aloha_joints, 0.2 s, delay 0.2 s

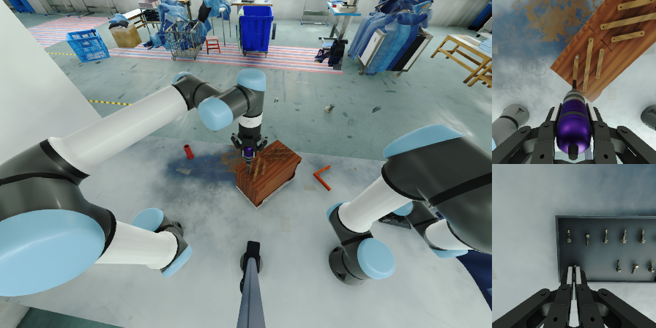R joints -69 -3 148 144 90 117, 296 -652 28, 0 0 -100, -9 -100 0, 2. L joints 35 -7 94 86 90 35, 342 63 368, -1 1 -100, 0 -100 -1, 36. Camera -87 11 856, 60 9 -80, 15 -99 0
[0.607, -0.127, 1.637, 1.498, 1.576, 0.607, 0.42, -1.199, -0.061, 2.583, 2.522, 1.574, 2.038, 0.02]

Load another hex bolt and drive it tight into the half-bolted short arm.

[0.608, -0.126, 1.637, 1.497, 1.576, 0.607, 0.30, -1.202, -0.121, 2.562, 2.441, 1.574, 2.035, 0.02]
